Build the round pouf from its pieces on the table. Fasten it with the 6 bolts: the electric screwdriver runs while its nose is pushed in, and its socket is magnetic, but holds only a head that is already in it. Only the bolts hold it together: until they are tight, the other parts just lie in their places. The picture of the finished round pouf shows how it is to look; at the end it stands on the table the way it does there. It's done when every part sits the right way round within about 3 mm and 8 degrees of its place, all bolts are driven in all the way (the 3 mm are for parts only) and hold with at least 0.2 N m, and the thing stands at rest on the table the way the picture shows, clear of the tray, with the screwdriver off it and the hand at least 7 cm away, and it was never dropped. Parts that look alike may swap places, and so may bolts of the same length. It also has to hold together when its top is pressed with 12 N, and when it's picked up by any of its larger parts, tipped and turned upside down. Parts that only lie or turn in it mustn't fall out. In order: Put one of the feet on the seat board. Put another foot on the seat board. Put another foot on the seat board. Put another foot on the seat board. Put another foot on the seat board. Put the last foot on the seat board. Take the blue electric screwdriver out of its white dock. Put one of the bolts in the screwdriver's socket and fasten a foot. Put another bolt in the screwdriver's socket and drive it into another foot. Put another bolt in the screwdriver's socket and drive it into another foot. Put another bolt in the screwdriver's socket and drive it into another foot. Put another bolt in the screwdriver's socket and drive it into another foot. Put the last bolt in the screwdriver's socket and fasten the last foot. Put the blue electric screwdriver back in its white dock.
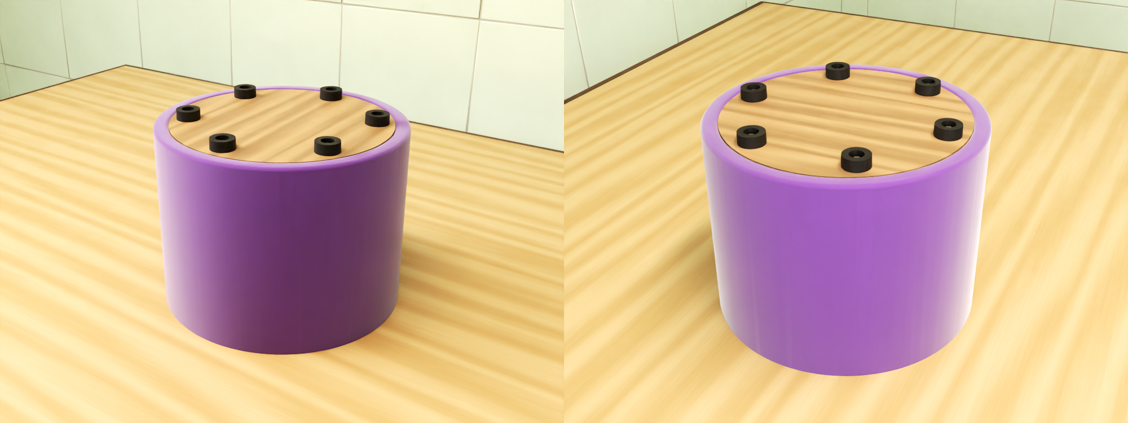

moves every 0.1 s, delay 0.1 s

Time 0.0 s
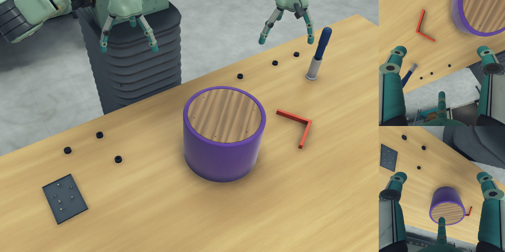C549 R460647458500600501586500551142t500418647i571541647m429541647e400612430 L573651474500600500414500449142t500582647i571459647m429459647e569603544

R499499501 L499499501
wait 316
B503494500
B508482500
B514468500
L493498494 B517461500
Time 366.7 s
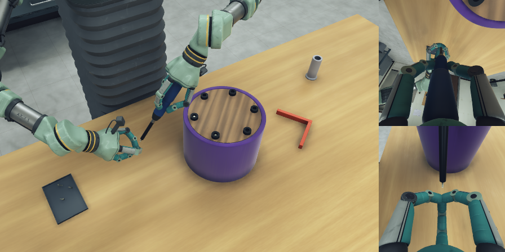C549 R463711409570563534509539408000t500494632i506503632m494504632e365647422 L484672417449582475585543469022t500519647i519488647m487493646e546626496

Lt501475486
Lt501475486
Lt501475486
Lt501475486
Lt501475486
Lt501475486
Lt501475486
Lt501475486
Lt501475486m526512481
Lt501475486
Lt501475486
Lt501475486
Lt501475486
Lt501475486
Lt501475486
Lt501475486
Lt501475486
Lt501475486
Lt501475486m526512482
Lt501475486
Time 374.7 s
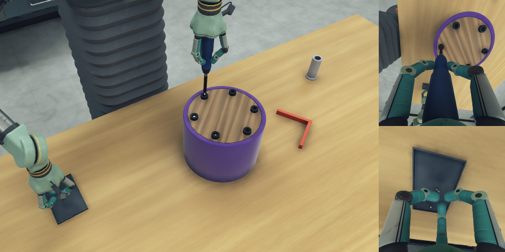C549 R401736381500600500404500473011t500486632i512507633m488507632e358635419 L514655447499600498597501475022t500519647i519488647m487493646e556592505

Lt501475486m524511484
Lt501475486
Lt501475486
Lt501475486
Lt501475486i467524473
Lt501475486
Lt501475486
Lt501475486
Lt501475486
Lt501475486
Lt501475486
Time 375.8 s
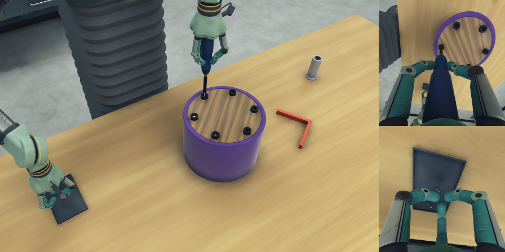C549 R401736381500600500404500473011t500486632i512507633m488507632e358635419 L514656447499600498597501475022t500519647i519488647m487493646e556593505

Lt501475486
L500500501t501475486
L499503500t501475486
L499505500t501475486
Lt501475486
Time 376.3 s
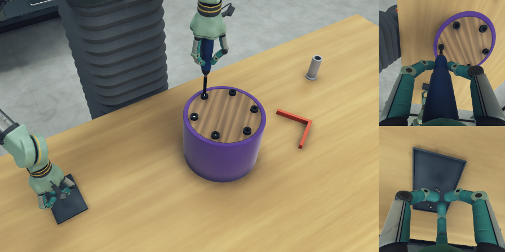C549 R401736381500600500404500473011t500486632i512507633m488507632e358635419 L513656447499600498597501475022t500519647i519488647m487493646e556593505

Lt501475486
R500499501 Lt501475487
Lt501475487
Lt501475486
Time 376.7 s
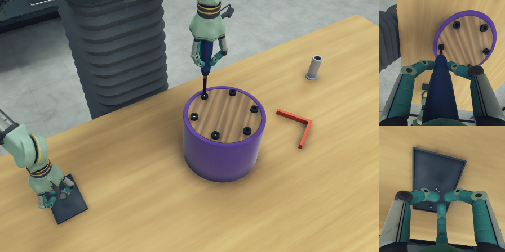C549 R401736381500600500404500473011t500486632i512507633m488507632e358635419 L513657447499600499597501475022t500519647i519488647m487493646e556594504

Lt501475486
Lt501475486
Lt501475486
Lt501475486
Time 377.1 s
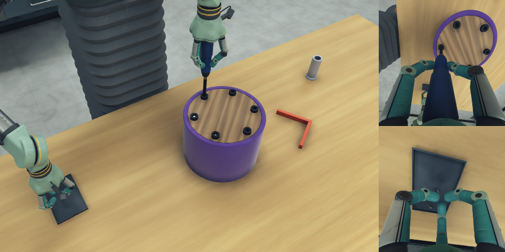C549 R401736381500600500404500473011t500486632i512507633m488507632e358635419 L513658447499600499597501475022t500519647i519488647m487493646e556594504

Lt501475486
Lt501475486
Lt501475486
Lt501475486i467524472
L500499502t501475486
Lt501475486
L500500501t501475486
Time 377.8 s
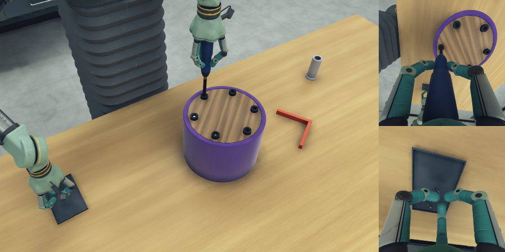C549 R401736381500600500404500473011t500486632i512507633m488507632e358635419 L513658447499600498597501475022t500519647i519488647m487493646e556594504

Lt501475486
L500500502t502475486
Lt502475486
Lt502475486
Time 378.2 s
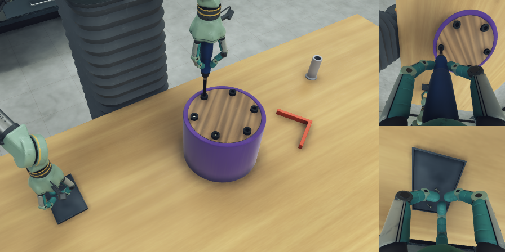C549 R401736381500600500404500473011t500486632i512507633m488507632e358635419 L513658447499600498597501475022t500519647i519488647m487493646e556594504

Lt502475486
Lt502475486
Lt502475486m523511485
Lt502475486
Lt502475486
Lt502475486
L500499501t502475486
Lt502475486
Lt502475486
Lt502475486m523510485
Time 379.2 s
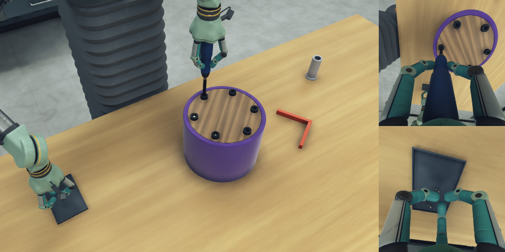C549 R401736381500600500404500473011t500486632i512507633m488507632e358635419 L513658447499600499597501475022t500519647i519488647m487493646e556595504

L501499502t502475486
Lt502475486
Lt502475486
Lt502475486
Lt502475486
Lt502475486
Lt502475486
Lt502475486
Lt502475486
Lt502475486
Lt502475486
L500499503t502475486
L500499504t502475486
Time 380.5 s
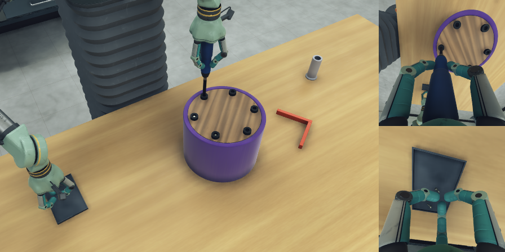C549 R401736381500600500404500473011t500486632i512507633m488507632e358635419 L513658447499600499597501475022t500519647i519488647m487493646e556595504

L499499504t502475486
L498499502500499500500t502475486
L498499500t502475486
L499499499t502475486
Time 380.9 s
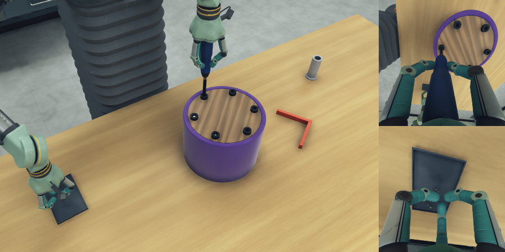C549 R401736381500600500404500473011t500486632i512507633m488507632e358635419 L513658447499600498597501475022t500520647i519488647m487493646e556595505

L500499499t502475486
L502499500t502475486
L502499501t502475486
L502499503t502474485
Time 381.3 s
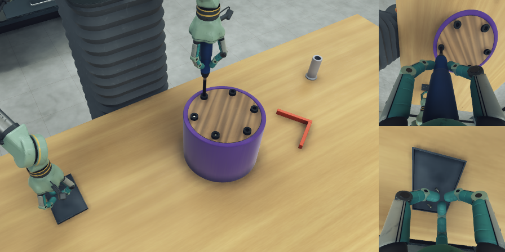C549 R401736381500600500404500473011t500486632i512507633m488507632e358635419 L513658447499600499597501476022t500520647i519488647m487493646e556595504

L501499504t502474485
L500499505t502475486
L499500503t502475486i468525472
L498500501t502475486
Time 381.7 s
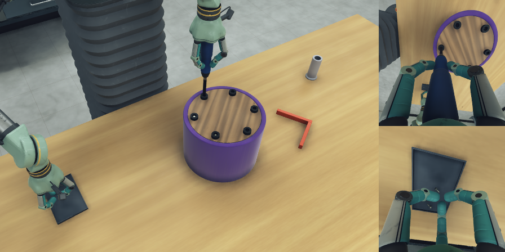C549 R401736381500600500404500473011t500486632i512507633m488507632e358635419 L513658447499600498597501476022t500519647i519488647m487493646e556595505

L499500500t502475486
L501500499t502475486
L502500500t502475486m523510486
L503500502t502475486
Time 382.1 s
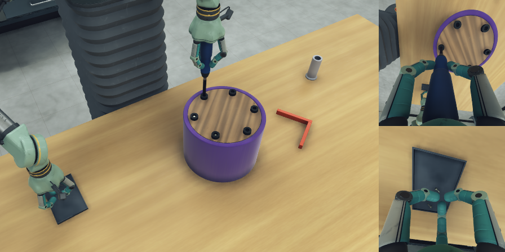C549 R401736381500600500404500473011t500486632i512507633m488507632e358635419 L513658447499600498597501476022t500520647i520488647m487493646e556595504

L502500503t502475486
L501500504t502475486
L499500504t502475486
L498500503t502475486
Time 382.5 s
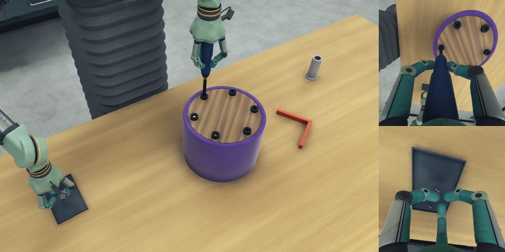C549 R401736381500600500404500473011t500486632i512507633m488507632e358635419 L513658447498600499597501476022t500519647i519488647m487493646e556595505

L498500501t502475486
L498500500t502475486
L500500499t502475486m522510486
L502500499t502475486i467524472
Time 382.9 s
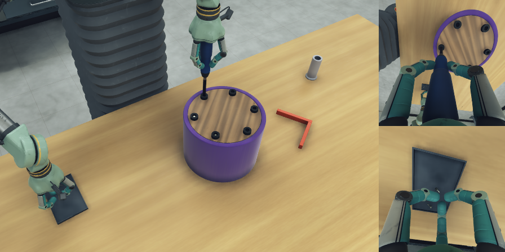C549 R401736381500600500404500473011t500486632i512507633m488507632e358635419 L513658447499600498597501476022t500520647i520489647m488493646e556595504

L502500500t502475486
L502499502t502475486
Lt502475486
L500499502t502475486
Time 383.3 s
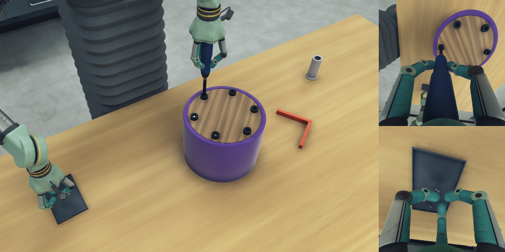C549 R401736381500600500404500473011t500486632i512507633m488507632e358635419 L513658446499600499597501476022t500519647i520488647m487493646e556595504

Lt502475486
Lt502475486
Lt502475486
Lt502475486
Lt502475486
Lt502475486
Lt502475486
L500499502t502475486
Lt502475486
Lt502475486
Lt502475486
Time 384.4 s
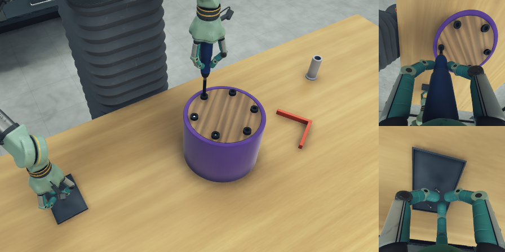C549 R401736381500600500404500473011t500486632i512507633m488507632e358635419 L513658447499600499597501476022t500519647i520488647m487493646e556595504

Lt502475486
Lt502475486
Lt502475486
L500502502t502475486
L500505502t502475486
L500507502t502475486
L500509501t502475486
L500510501t502475486
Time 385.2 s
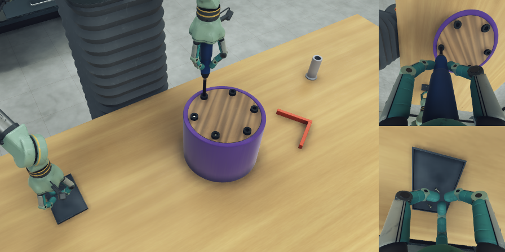C549 R401736381500600500404500473011t500486632i512507633m488507632e358635419 L513659447499600498597501476022t500519647i520488647m487493646e556595504

L501512501t502475486
L501515502t500474485i467519477m528515478
L501516502
L501517502
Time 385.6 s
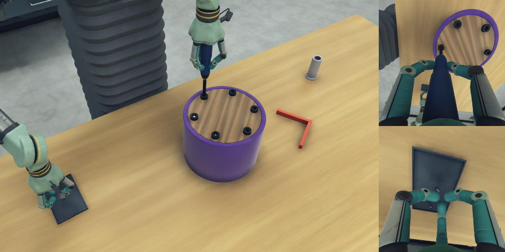C549 R401736382500600500404500473011t500486632i512507633m488507632e358635419 L513660447499600498597500476022t500519647i520488647m488493646e556596504

L501518502m527515479
hold
hold
L501518502
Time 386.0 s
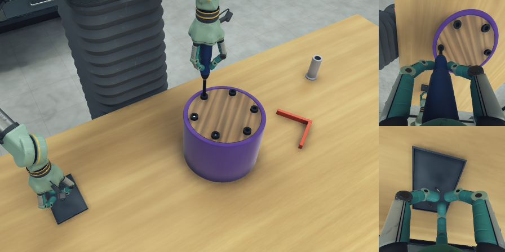C549 R401736382500600500404500473011t500486632i512507633m488507632e359635419 L513660446500600498597500476021t500519646i519487647m488494645e556596503

hold
L501518503
hold
L501518503
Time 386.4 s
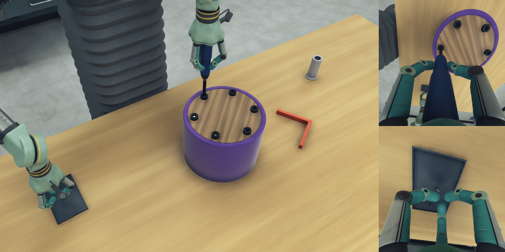C549 R401736382500600500404500473011t500486632i512507633m488507632e359635419 L513660446500600498597500476021t500519646i519487647m488494645e556596503

hold
hold
L501518503
hold
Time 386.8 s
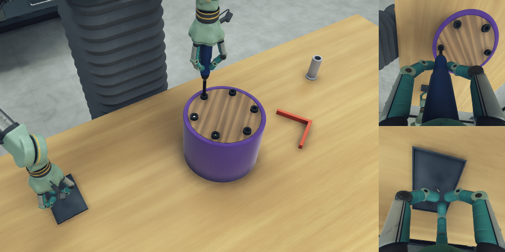C549 R401736382500600500404500473011t500486632i512507633m488507632e359635419 L513660446500600498597500476021t500519646i519487647m488494645e556596503

L501518503
hold
hold
L501519502
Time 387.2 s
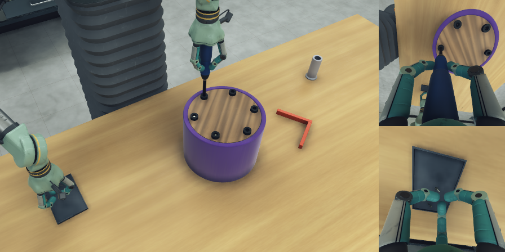C549 R401736382500600500404500473011t500486632i512507633m488507632e359635419 L513660446500600498597500476021t500519646i519487647m488494645e556596503

hold
hold
L501518503
hold
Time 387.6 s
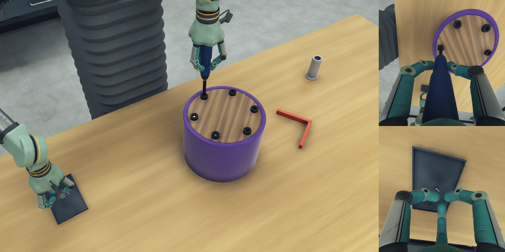C549 R401736382500600500404500473011t500486632i512507633m488507632e359635419 L513661446500600498597500476021t500519646i519487647m488494645e556596503

hold
hold
L501518503
hold
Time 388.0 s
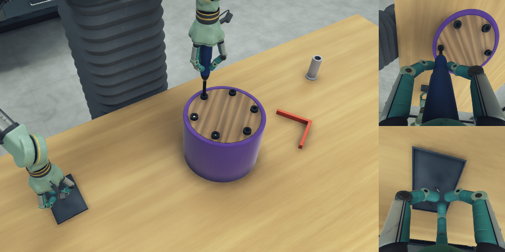C549 R401736382500600500404500473011t500486632i512507633m488507632e359635419 L513661446500600498597500476021t500519646i519487647m488494645e556596503

hold
L500518502i469521478
hold
hold
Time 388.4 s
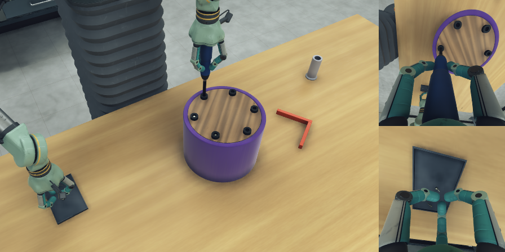C549 R401736382500600500404500473011t500486632i512507633m488507632e359635419 L513661447500600498597500476021t500519646i518487647m487494645e556596503

L501519502
hold
hold
hold
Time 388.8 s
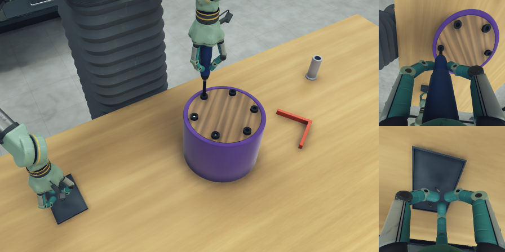C549 R401736382500600500404500473011t500486632i512507633m488507632e359635419 L513661446500600498597500476021t500519646i519487647m487494645e556596503

hold
hold
hold
hold
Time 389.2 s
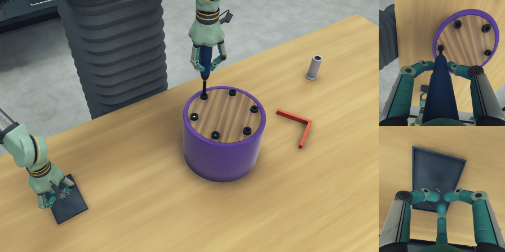C549 R401736382500600500404500473011t500486632i512507633m488507632e359635419 L513661446500600498597500476021t500519646i519487647m487494645e556596503

Le502525502
Lt500479489i474517484m523512484
L501518503t500492496i489507495m509505495
L501517503t500501500i500500501m499500500
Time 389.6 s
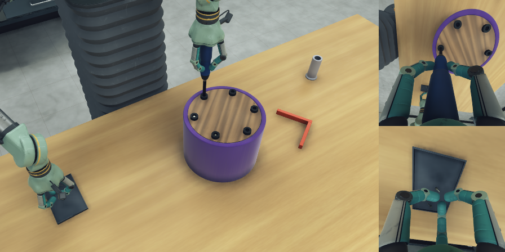C549 R401736382500600500404500473011t500486632i512507633m488507632e358636419 L513661446500600498597500476021t500519646i519487647m488494645e556599503

L501516503t500502500i501499500m499499500
R501499501 L501515503t500503500i502499500m498498500
L501514504t500503500i503498499m497498500
L501512504500500500500t500507500i507497500m489493501
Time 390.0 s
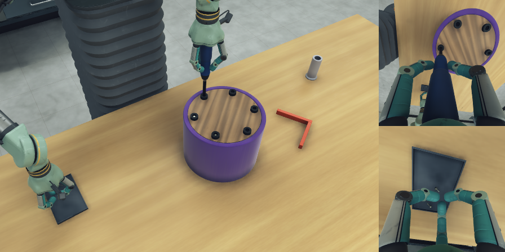C549 R401736381500600500404500473011t500486632i512507633m488507632e358636419 L513661446499600498597500476027t500522646i521485647m486493646e556599504

L501511504i506499500m490494501
Lt500496500i497504500m503500501
Lt500488500i490508499m510505500
Lt500488500i489507500m511505500
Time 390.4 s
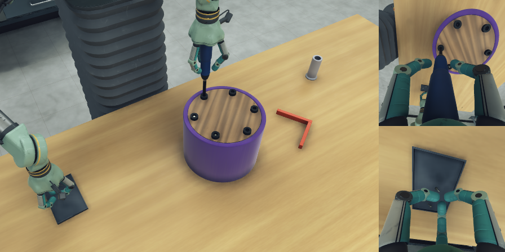C549 R401736381500600500404500473011t500486632i512507633m488507632e357636419 L513661447500600498597500476041t500528647i527484647m477488646e556599504

Lt500498500i498502500m505503500
L500511502t500495498i493504497m505502498
L500511502t500485492i481511489m516509489
Lt500476487i471517481m526515480
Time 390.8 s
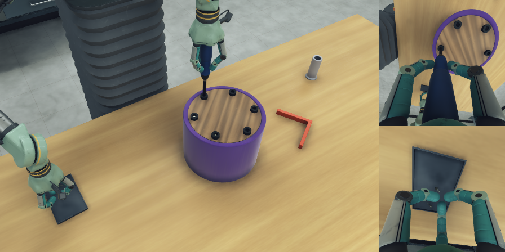C549 R401736381500600500404500473011t500486632i512507633m488507632e357636419 L513661447500600498597500476025t500521647i522487648m486492647e556599504

Lt500474485i468519478m528516477
L501510503
L501508503
L501505503
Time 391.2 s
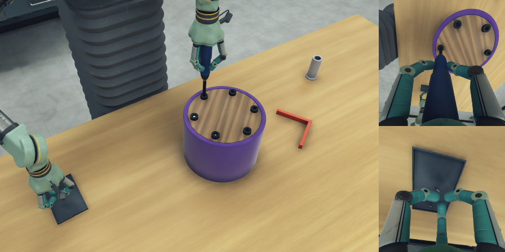C549 R401736381500600500404500473011t500486632i512507633m488507632e357636419 L513661446500600498597500476022t500519646i520487647m488493646e556599504

L501502503
L501500502
L500498502
L500497503
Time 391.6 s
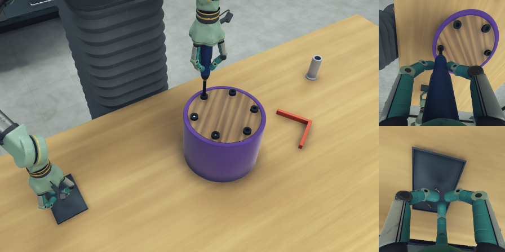C549 R401736381500600500404500473011t500486632i512507633m488507632e357636419 L513661447500600498597500476022t500519646i520487647m488493646e556599504

L500495503
L500492503
L501488501
L502482499m528515478
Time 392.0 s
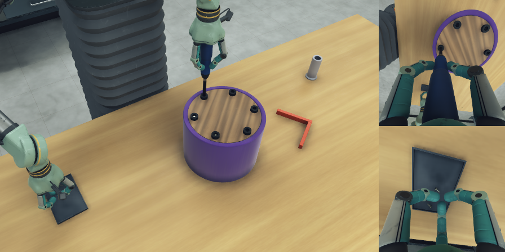C549 R401736381500600500404500473011t500486632i512507633m488507632e357636419 L513660447499600498597500476022t500519646i519487647m487494646e556598504

L505479496
L508479494
L510480492
L509483493
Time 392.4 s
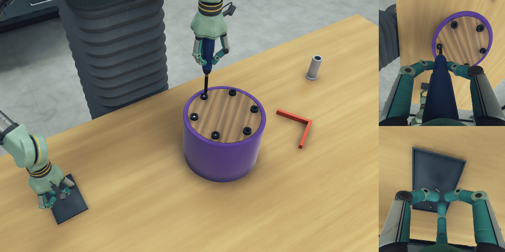C549 R401736381500600500404500473011t500486632i512507633m488507632e357636419 L515654445499600498597500476022t500519646i520487647m488494646e556594504

L507489496
L503494499
hold
Li470520478
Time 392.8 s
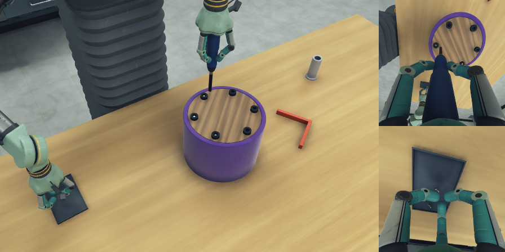C549 R401736381500600500404500473011t500486632i512507633m488507632e357636419 L517650443499600498597500476022t500519646i520487647m488494646e555592504

hold
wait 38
Li470521478
Lm528514478
hold
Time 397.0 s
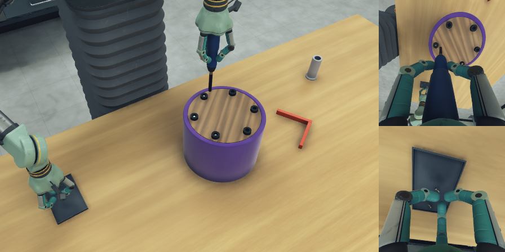C549 R401736381500600500404500473011t500486632i512507633m488507632e357636419 L517650443499600498597500476022t500519646i520487647m488494646e555592504

hold
Lm528515478
hold
hold
hold
hold
hold
hold
Li469520478
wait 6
R500494502
R500490502500499500500
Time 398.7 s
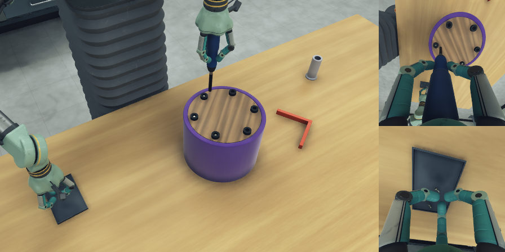C549 R401736381500600500404500473011t500486632i512507633m488507632e357636419 L517650443499600498597500476022t500519646i520487647m488493646e555592504

R500486502500496500500
R501485502500492500500
R501486503500484500500
R501488504500477500500
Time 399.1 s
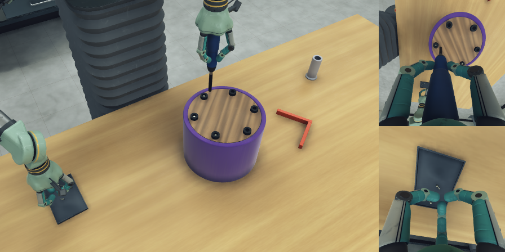C549 R401732381500600500406500467011t500486632i512507633m488507632e356633419 L517650443499600498597500476022t500519646i520487647m488493646e555592504

R502492505500471500500
R503496504500469500500
R503502504500472500500
R502507503500477500500
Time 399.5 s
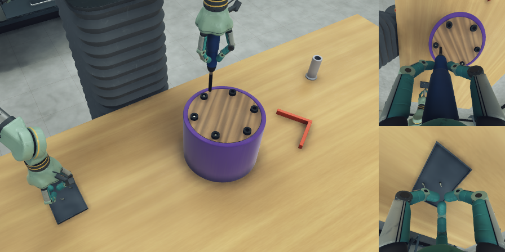C549 R402730383500600500422500437011t500486632i512507633m488507632e355631418 L517650443499600498597500476022t500519646i520487647m488493646e555592504

R501510502500485500500
R500512502500491500500
R499511502
R499508502
